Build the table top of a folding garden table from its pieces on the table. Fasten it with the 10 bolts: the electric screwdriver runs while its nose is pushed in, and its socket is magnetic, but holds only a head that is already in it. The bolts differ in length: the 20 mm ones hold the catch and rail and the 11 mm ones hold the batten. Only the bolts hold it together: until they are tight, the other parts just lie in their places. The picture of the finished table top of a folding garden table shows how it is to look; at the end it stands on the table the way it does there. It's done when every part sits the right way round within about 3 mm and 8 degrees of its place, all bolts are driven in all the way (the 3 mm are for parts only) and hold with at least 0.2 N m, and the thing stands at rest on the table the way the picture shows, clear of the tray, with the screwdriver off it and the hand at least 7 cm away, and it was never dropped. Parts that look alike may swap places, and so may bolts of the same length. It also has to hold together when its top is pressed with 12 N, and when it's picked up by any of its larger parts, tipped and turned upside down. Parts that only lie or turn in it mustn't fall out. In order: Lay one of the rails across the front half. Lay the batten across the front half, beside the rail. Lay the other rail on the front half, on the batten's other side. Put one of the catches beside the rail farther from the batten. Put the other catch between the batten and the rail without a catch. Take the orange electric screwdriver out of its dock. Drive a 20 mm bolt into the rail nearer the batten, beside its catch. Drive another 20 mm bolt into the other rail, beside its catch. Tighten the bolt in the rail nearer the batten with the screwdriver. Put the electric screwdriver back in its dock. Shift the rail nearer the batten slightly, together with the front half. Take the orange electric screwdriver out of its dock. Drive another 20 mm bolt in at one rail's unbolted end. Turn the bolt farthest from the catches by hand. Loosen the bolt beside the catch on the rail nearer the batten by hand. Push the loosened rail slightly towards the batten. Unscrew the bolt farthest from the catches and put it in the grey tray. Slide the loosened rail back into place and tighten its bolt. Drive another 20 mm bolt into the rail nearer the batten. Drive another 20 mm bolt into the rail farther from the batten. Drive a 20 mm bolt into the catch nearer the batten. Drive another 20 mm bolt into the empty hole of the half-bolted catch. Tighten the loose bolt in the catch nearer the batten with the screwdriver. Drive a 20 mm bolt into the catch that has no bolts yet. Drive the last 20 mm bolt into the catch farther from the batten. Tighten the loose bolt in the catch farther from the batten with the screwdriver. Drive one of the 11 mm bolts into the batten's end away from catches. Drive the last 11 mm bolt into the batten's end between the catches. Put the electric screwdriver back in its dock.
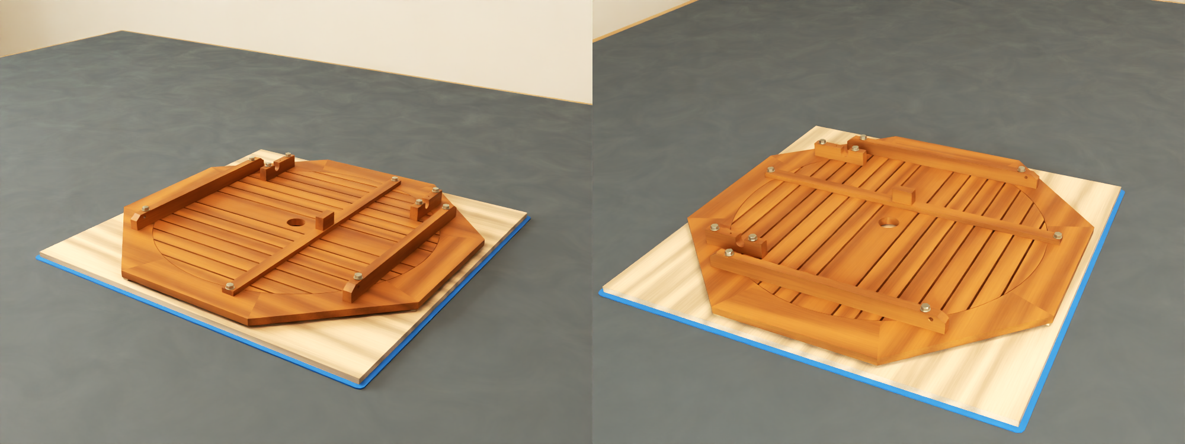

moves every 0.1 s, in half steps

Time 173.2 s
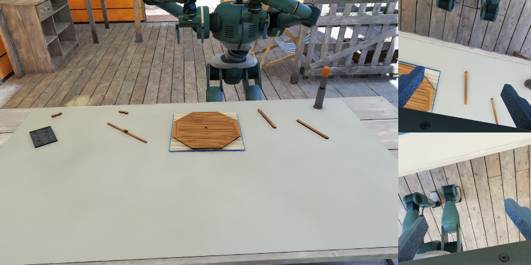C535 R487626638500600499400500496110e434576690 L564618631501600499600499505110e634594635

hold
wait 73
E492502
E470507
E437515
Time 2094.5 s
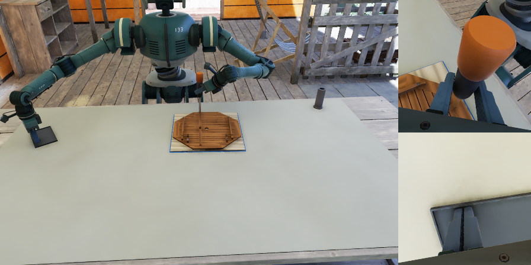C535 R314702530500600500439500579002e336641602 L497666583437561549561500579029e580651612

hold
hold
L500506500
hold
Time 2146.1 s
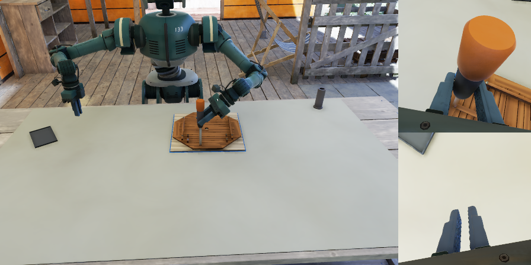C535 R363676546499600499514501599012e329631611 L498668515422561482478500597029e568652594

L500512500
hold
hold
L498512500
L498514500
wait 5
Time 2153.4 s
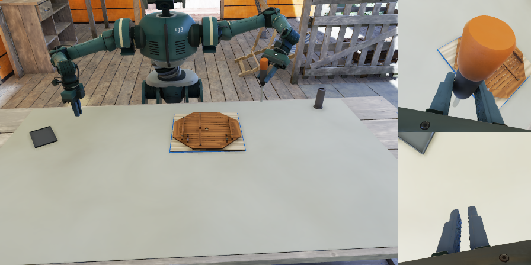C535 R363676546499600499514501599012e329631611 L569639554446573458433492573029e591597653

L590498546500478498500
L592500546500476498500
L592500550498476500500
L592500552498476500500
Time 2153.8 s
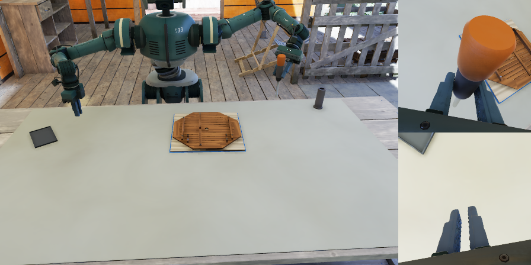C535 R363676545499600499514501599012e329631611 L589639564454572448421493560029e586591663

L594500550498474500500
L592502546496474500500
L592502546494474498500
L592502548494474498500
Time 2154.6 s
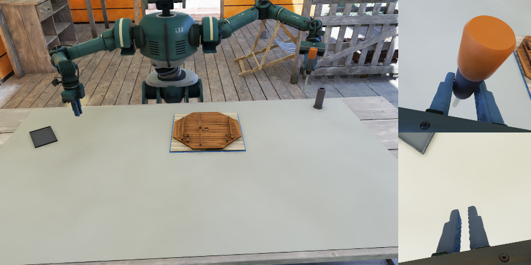C535 R363676545499600499514501599012e329631611 L630640585479568429403497526029e583593673

L588500548492474498500
L588498546492472498500
L586496544492472498500
L580496544494476498500
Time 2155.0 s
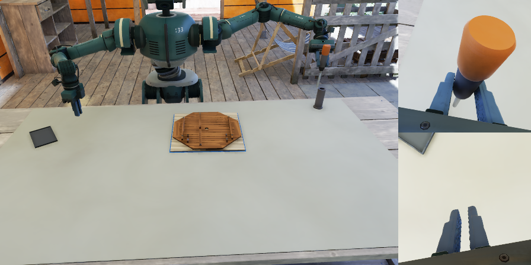C535 R363676546499600499514501599012e329631611 L649640596495563423400499506029e584597672

L561498533494482500500
L539500520496488500500
L520500509
hold
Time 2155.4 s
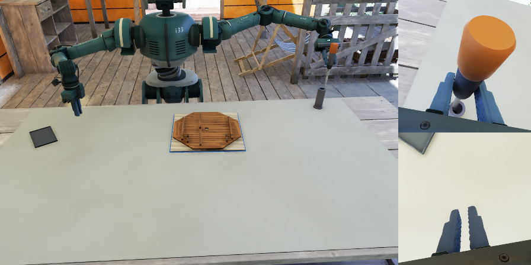C535 R363676546499600499514501599012e329631611 L659640601502561421400499496029e586600670

hold
hold
L498498500498498500500
hold
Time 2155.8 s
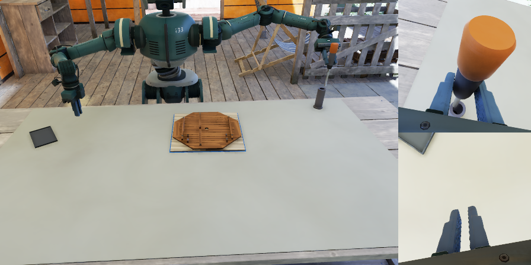C535 R363676546499600499514501599012e329631611 L659641601503561421400499495029e586600671

L500498502
hold
L502498500
L502498498
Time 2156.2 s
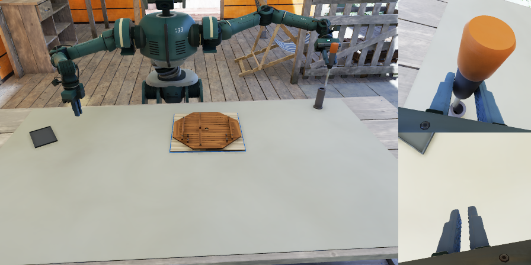C535 R363676546499600499514501599012e329631611 L659640601503561421400499495029e586600671

hold
L500498500
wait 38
L498500500
L494502502
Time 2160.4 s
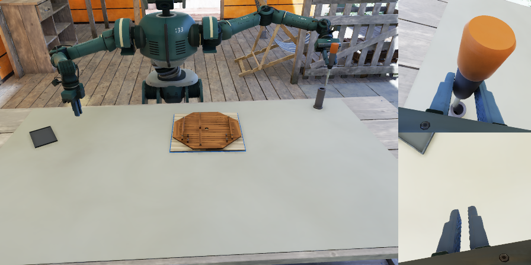C535 R363676546499600499514501599012e329631611 L659641601503561421400499495029e586600670

L492504504
L492504504
L492506502
L492506504
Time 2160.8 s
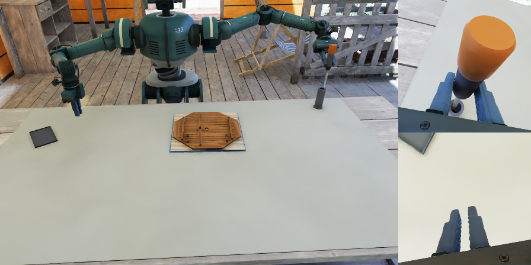C535 R363676546499600499514501599012e329631611 L657642601503561421400499495029e585600672

L492506504
L496506502
L498508500
L498510500
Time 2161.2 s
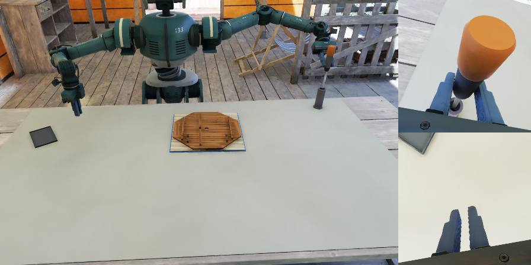C535 R363676545499600499514501599012e329631611 L657644602503561421400499495029e584600673

L500510500
L500508500
hold
L498500502
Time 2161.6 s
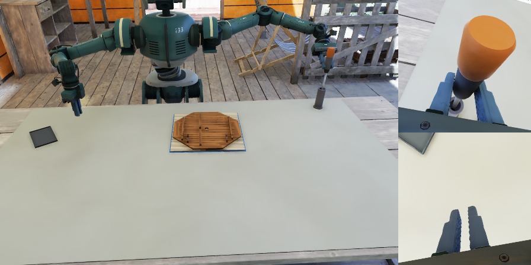C535 R363676546499600499514501599012e329631611 L657646602503561421400499495029e585601673

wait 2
L500498500
hold
L500500500
L500506500
L500516500
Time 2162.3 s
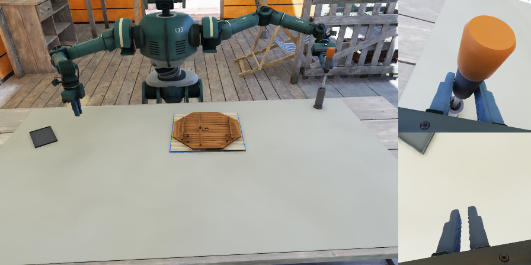C535 R363676546499600499514501599012e329631611 L657647602503561421400499495029e585601673

L500528500
L502538500
L502546500500498498500
L500552500
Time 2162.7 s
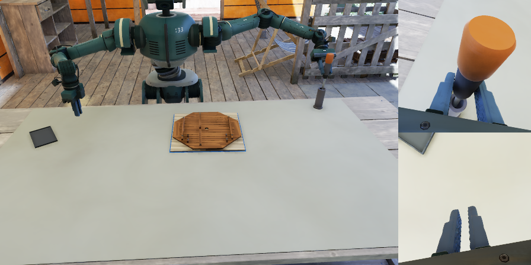C535 R363676545499600499514501599012e329631611 L657655602504561421400499495029e586605673

L500552502500500500500
L502550502
L500544500
L498534500
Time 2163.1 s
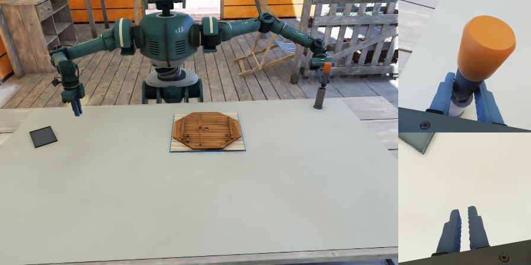C535 R363676546499600499514501599012e329631611 L657666602504561421400499495029e587610671

L498522500
L500512500
L500508502
L502506502
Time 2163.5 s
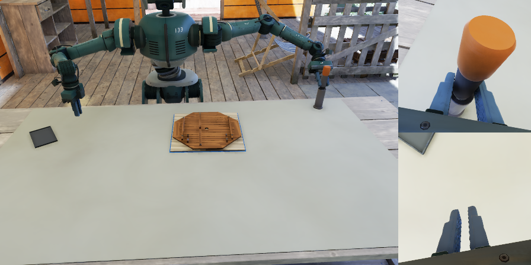C535 R363676546499600499514501599012e329631611 L656670602503561421400499495029e587612670

hold
L502502500500498498527
hold
L502502500500500500500
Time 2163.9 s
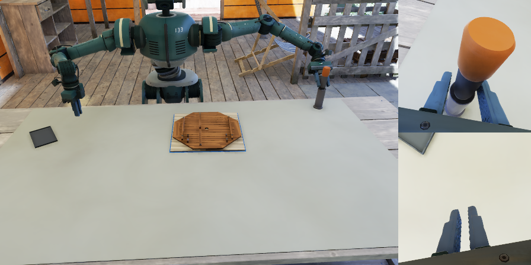C535 R363676546499600499514501599012e329631611 L657670602504561421400500495042e587612671

hold
hold
hold
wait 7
L500498506
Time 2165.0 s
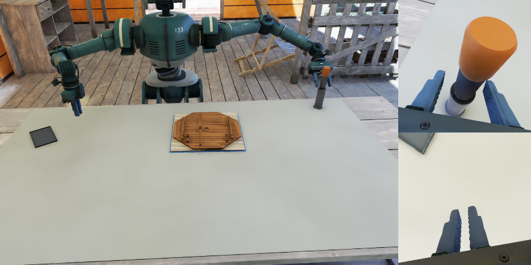C535 R363676546499600499514501599012e329631611 L657670602504561421400500495056e587612670

L499498514
L499494528
L496492544
L495484556
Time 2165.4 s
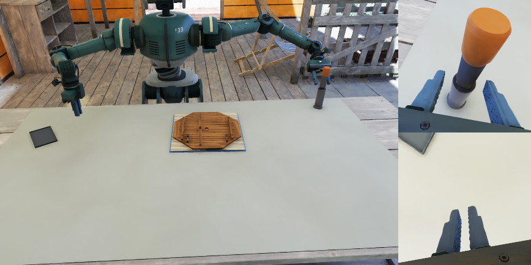C535 R363676545499600499514501599012e329631611 L656669608504561421400500495056e586611674

L495476560
L497468556
L500462548
L500466536
